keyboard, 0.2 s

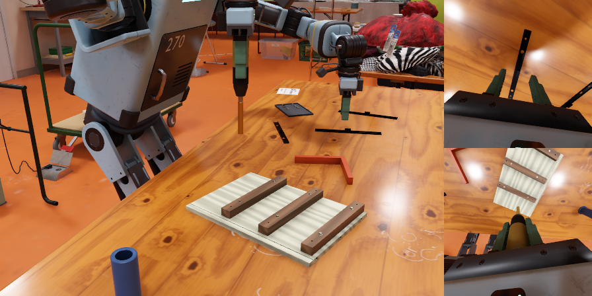R 36 174 858, 0 100 0, -11 0 -99, 32. L 381 408 1306, 0 100 0, 21 0 98, 50. Base. Camera 471, -1 37 93, 100 2 0

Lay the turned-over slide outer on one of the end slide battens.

R> x32 L> f2
